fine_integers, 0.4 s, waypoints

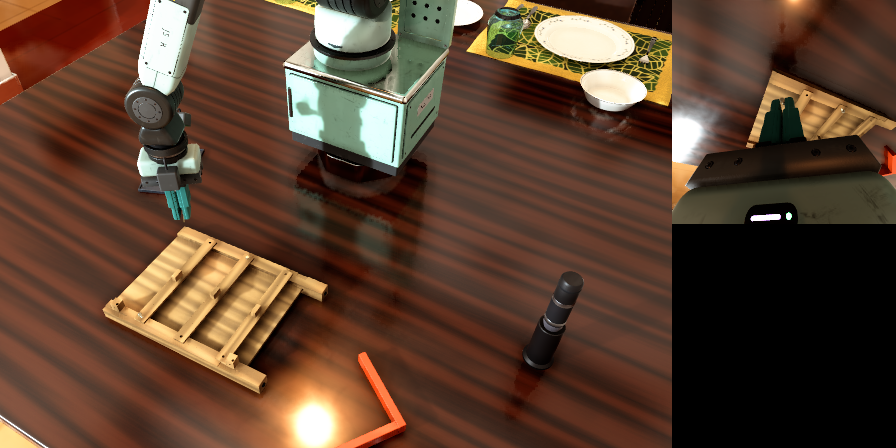R 404 -152 95, 5 3 -100, -58 82 0, 6. Camera 919 451 813, -61 -34 -71, -49 87 0
40353,-15164,9453,-9329,29420,257,605

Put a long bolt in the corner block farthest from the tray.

45987,-7697,9868,-15407,29438,-1791,0
